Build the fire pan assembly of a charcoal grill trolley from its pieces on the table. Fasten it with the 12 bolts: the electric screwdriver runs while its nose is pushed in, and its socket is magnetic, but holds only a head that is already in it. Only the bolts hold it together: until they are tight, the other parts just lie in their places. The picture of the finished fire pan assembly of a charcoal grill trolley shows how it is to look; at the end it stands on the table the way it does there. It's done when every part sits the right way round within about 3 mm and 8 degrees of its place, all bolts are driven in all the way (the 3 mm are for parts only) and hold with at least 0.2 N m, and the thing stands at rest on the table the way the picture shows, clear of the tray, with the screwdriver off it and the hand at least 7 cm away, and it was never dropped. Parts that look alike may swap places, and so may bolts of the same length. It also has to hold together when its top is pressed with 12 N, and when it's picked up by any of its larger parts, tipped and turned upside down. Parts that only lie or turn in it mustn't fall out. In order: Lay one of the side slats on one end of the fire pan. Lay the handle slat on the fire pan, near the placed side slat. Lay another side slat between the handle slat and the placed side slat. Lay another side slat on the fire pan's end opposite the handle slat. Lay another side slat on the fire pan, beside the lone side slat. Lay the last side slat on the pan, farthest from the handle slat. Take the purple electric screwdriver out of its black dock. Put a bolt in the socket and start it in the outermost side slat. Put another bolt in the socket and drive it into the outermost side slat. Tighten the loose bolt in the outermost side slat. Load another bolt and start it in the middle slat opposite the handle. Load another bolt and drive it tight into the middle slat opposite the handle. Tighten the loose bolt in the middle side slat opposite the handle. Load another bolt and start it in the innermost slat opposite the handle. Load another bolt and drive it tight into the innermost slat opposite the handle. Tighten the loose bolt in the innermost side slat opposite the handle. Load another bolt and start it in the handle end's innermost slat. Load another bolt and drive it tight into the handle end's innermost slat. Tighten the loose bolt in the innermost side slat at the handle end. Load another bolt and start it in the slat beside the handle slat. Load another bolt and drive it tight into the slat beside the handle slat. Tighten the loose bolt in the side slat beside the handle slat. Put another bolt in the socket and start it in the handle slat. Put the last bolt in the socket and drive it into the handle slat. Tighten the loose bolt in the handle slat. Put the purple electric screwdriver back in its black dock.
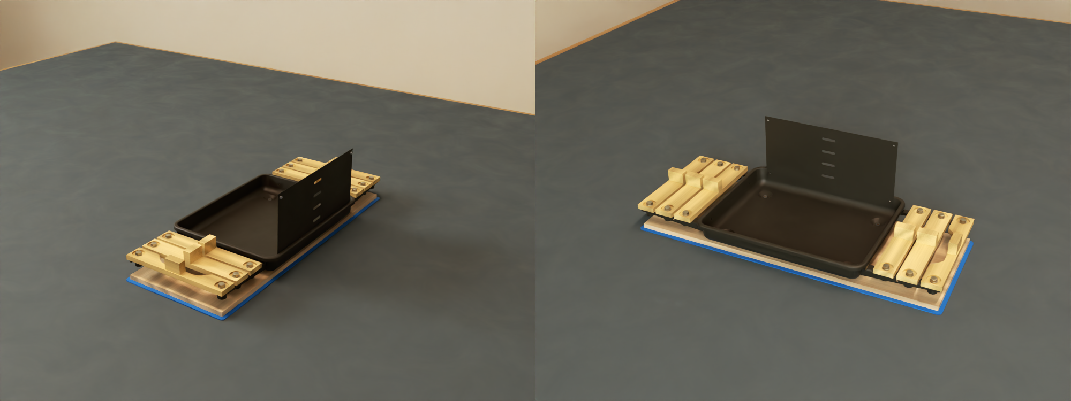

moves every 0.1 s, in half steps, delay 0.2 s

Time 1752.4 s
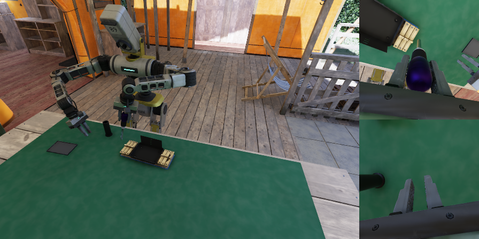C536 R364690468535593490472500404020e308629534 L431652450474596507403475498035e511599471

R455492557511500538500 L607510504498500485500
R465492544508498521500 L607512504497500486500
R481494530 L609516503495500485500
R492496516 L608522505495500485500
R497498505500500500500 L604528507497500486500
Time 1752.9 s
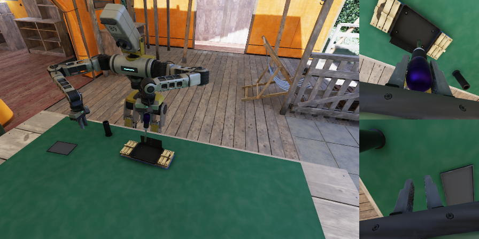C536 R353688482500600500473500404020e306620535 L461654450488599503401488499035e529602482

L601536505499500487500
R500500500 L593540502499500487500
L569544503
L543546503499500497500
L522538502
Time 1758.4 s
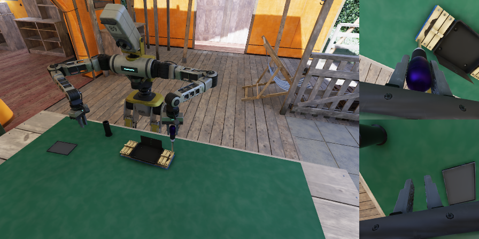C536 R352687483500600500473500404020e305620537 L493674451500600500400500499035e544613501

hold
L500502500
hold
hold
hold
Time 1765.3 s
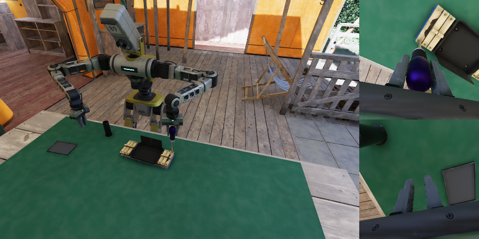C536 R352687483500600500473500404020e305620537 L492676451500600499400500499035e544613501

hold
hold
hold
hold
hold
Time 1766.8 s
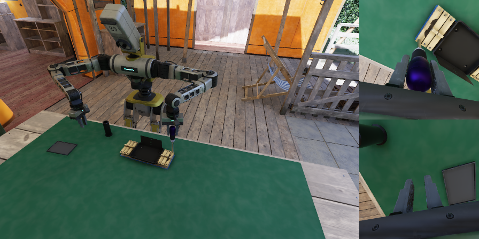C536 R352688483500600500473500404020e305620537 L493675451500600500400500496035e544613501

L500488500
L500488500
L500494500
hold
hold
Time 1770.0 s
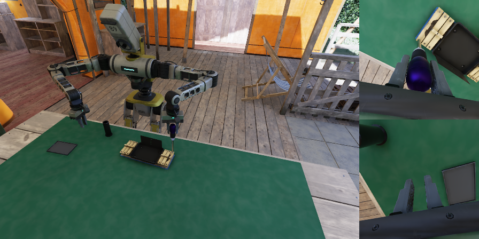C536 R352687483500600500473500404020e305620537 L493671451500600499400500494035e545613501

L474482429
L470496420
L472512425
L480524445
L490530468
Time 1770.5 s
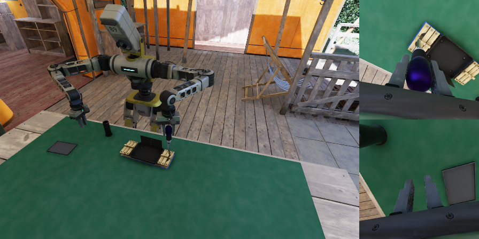C536 R352687483500600500473500404020e305620537 L487665436500600500400500494035e536607489

L497530486
L498524496
L500514500
L500508500
L500506500
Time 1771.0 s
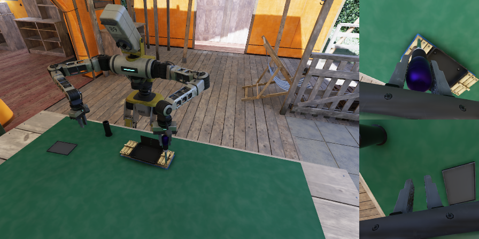C536 R352687483500600500473500404020e305620537 L484671427500600499400500494035e530608483

L500504500
L502502501
L502504501
hold
hold
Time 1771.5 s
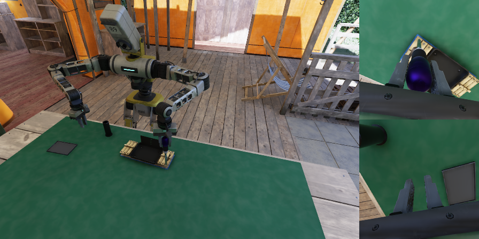C536 R352688483500600500473500404020e305620537 L484674427500600499400500494035e530608482

hold
hold
hold
hold
hold
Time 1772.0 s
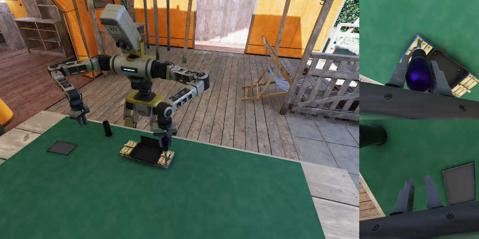C536 R352688483500600500473500404020e305620537 L484674427500600499400500494035e530608482

hold
hold
hold
hold
hold
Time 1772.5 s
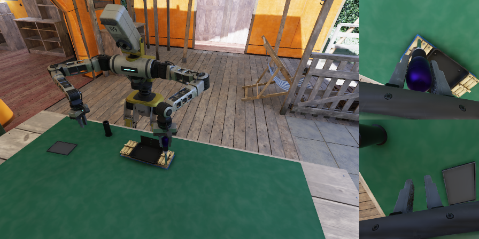C536 R352688483500600500473500404020e305620537 L484674427500600499400500494035e530608482

hold
hold
hold
hold
hold
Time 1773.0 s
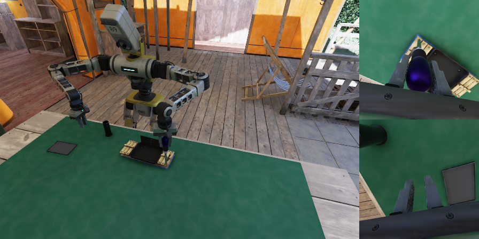C536 R352687483500600500473500404020e305620537 L484674427500600499400500494035e530608482

hold
hold
hold
hold
hold
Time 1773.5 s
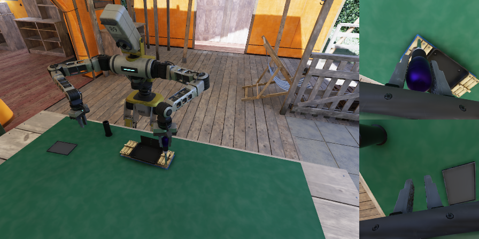C536 R352687483500600500473500404020e305620537 L484674427500600499400500494035e530608482

hold
hold
hold
hold
hold
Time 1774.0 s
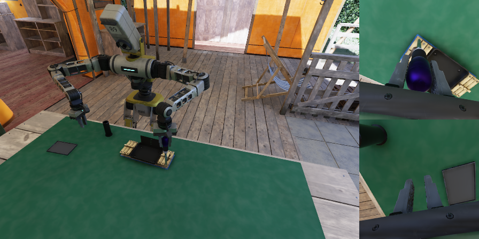C536 R352687483500600500473500404020e305620537 L484674427500600499400500494035e530608482

hold
hold
hold
hold
hold
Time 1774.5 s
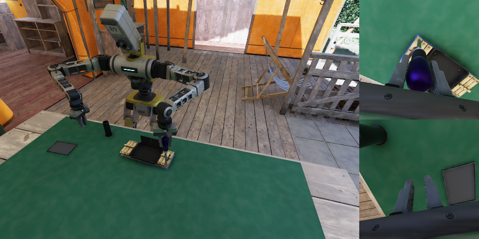C536 R352687483500600500473500404020e305620537 L484674427500600499400500494035e530608482

hold
hold
hold
hold
hold
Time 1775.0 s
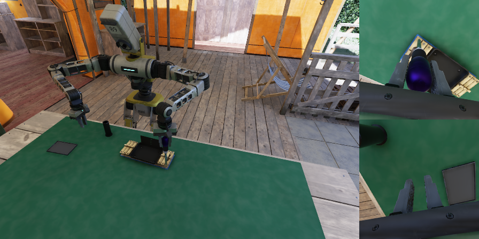C536 R352687483500600500473500404020e305620537 L484674427500600499400500494035e530608482

hold
hold
hold
hold
L504504500
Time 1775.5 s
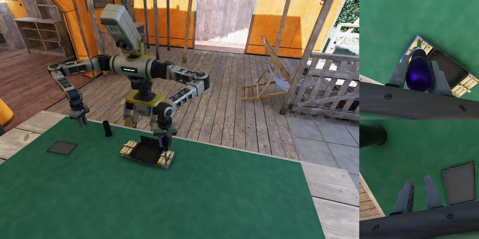C536 R352687483500600500473500404020e305620537 L484674427500600499400500494035e530608482

hold
L507506500
L504506500
L500506500
L497510501
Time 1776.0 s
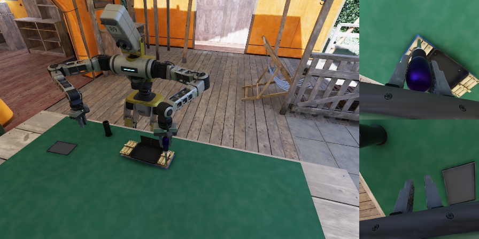C536 R352687483500600500473500404020e305620537 L485674427500600499400500494035e530609483

L498512499
L500514500
hold
L500510500
hold
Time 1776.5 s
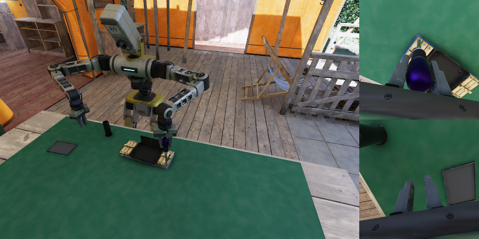C536 R352687483500600500473500404020e305620537 L484675427500600499400500494035e530609482

hold
hold
L500510500
hold
hold
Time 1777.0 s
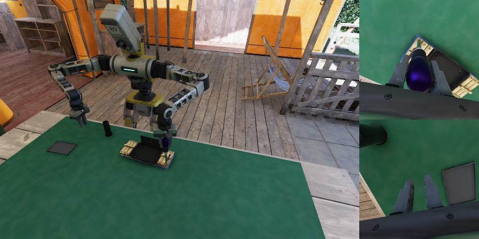C536 R352687483500600500473500404020e305620537 L484675427501600499400500494035e530609482

hold
hold
L502510501
hold
hold
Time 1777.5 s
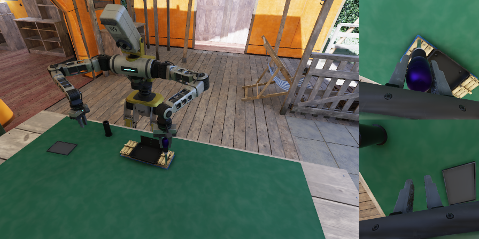C536 R352687483500600500473500404020e305620537 L484675427501600499400501494035e530609482

hold
hold
hold
L501510498
hold
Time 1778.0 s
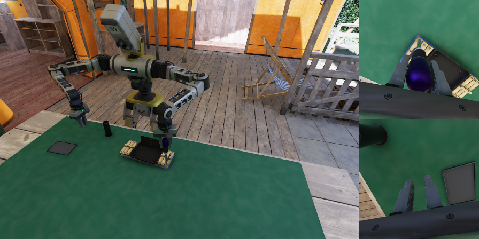C536 R352687483500600500473500404020e305620537 L484676427500600499400500494035e530609482

hold
hold
hold
hold
hold
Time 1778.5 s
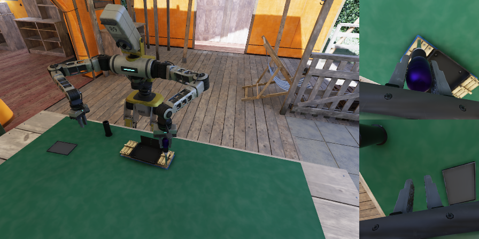C536 R352687483500600500473500404020e305620537 L484676427500600500400500494035e530609482

hold
hold
L500506500
L500500500
L500496500500496500500
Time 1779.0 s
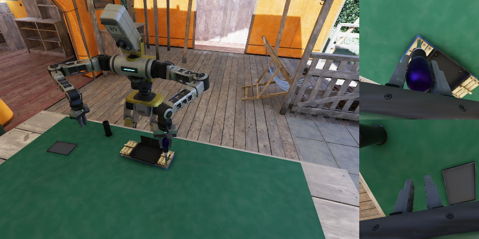C536 R352687483500600500473500404020e305620537 L484676427500600500400500493035e530609482

L500498500500492500500
L500496500500492500500
L500494500500494500500
L500490500
L500486500
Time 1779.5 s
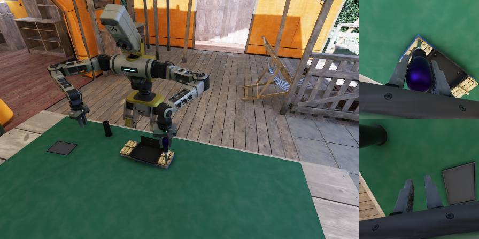C536 R352688483500600500473500404020e305620537 L484675427500600500401500490035e530609482

L500488500
hold
hold
hold
hold
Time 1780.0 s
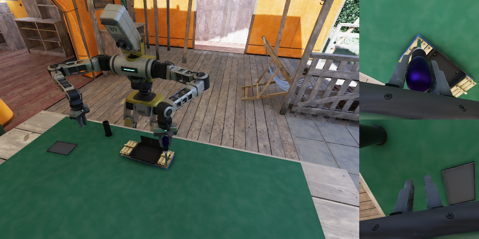C536 R352687483500600500473500404020e305620537 L484673427500600500401500488035e530608482

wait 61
R497500501 L500496500
R482500505 L497484501e499488502
R464500513e487492527 L492468505
R439500521 L469456518
R425500526 L445452534
R431500523 L428452547
R450498516 L420456551
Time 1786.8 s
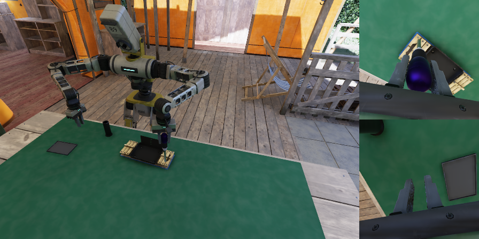C536 R344687486500600500473500404020e302619543 L482668429500600500401500488035e530605482

R474500507 L419464553
R492500502 L418470555
L415472555
L414474557e456472477
R500500500 L416476558
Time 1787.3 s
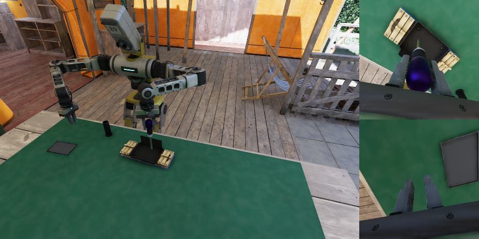C536 R333688489500600500473500404020e300619552 L461657443501600499401501488035e523600478

L416476558
L414478557
L414480557
L413480556e425468481
L413482556
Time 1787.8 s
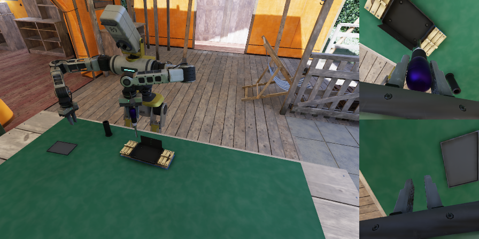C536 R333687489500600500473500404020e300619552 L437651459501600499401501488035e508593471

L413486556
L415488560501500503500
L415488560
L413488559
L410492557
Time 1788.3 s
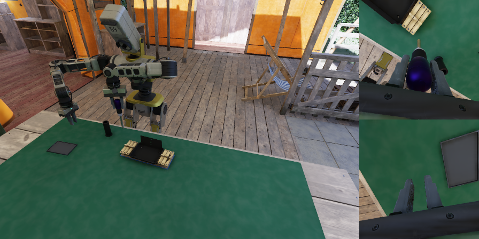C536 R333688489500600500473500404020e300619552 L414647475501600499401500488035e485586468

L410498557e402486521
L413504556
L419510553
L440520543
L462528526
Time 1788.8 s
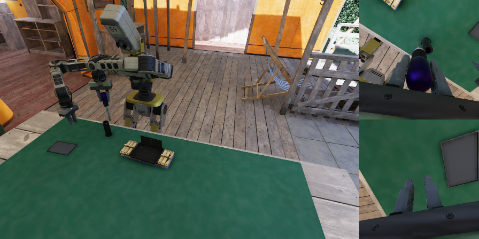C536 R333688489500600500473500404020e300619552 L390646491500600499401500488035e458582472

L484530511
L496528502
L503518499
hold
L500498500
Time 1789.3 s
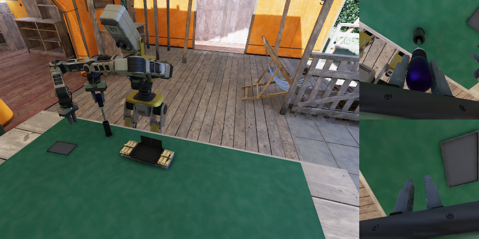C536 R333688489500600500473500404020e300619552 L380653498500600500401500488035e447586475

hold
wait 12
L500502500
L500512500
L500526500
L500536500
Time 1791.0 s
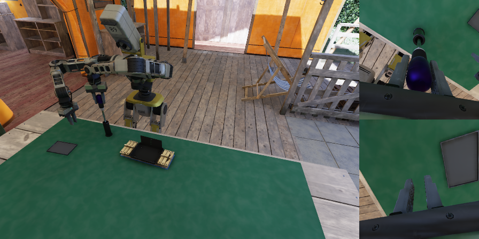C536 R333688489500600500473500404020e300619552 L380654498500600500401500488035e447586475

L500544500
L500552500
L500556500
L501556498
L501550498
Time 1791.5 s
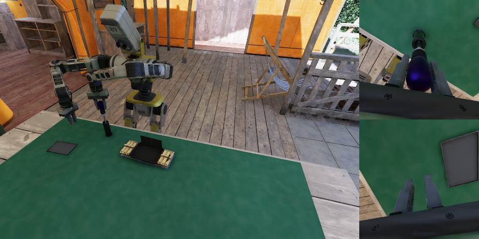C536 R333688489500600500473500404020e300619552 L380665498500600500401500488035e445591474

L500538500
L500526500
L499518502
L500514500
L500512500
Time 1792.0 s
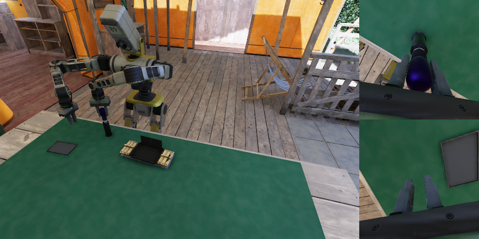C536 R333688489500600500473500404020e300619552 L380678498500600500401500488035e443597473

L500508500
L500504500
hold
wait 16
L500502500500500500525
hold
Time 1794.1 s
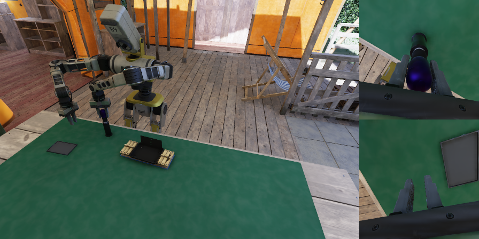C536 R333687489500600500473500404020e300619552 L380680498500600500401500488035e442599473

hold
hold
hold
L500492500
L502478501
L502464501
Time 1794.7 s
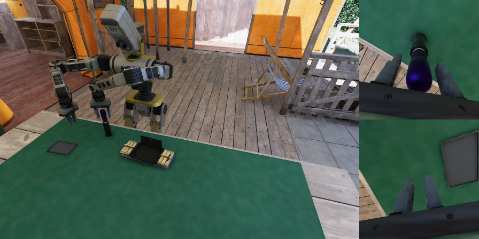C536 R333687489500600500473500404020e300619552 L380681498500600500401500488060e442599473

L502456501
L502454501
L499454502
L497452501
L498450499
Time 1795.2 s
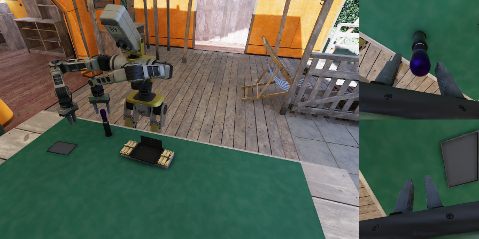C536 R333688489500600500473500404020e300619552 L381671498500600500401500488060e445594473

L498442499
L498432499
L497436501
L500454500
L500476500
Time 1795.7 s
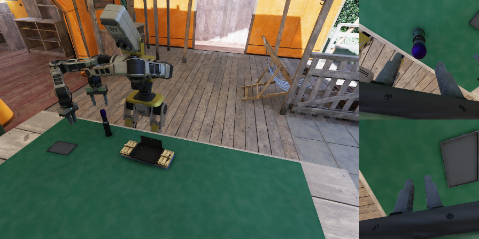C536 R333688489500600500473500404020e300619552 L380657498500600500401500488060e447587475

L501490498
L500498500
hold
hold
hold
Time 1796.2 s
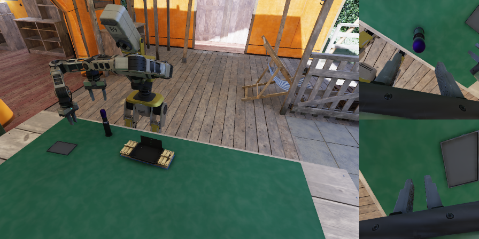C536 R333688489500600500473500404020e300619552 L380649498500600500401500488060e448584476

hold
hold
hold
hold
hold
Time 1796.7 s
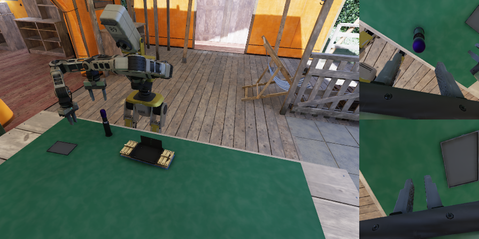C536 R333688489500600500473500404020e300619552 L380649498500600500401500488060e448584476

hold
hold
hold
hold
hold
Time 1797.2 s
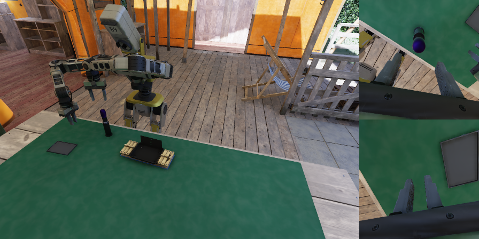C536 R333688489500600500473500404020e300619552 L380649498500600500401500488060e448584476

done
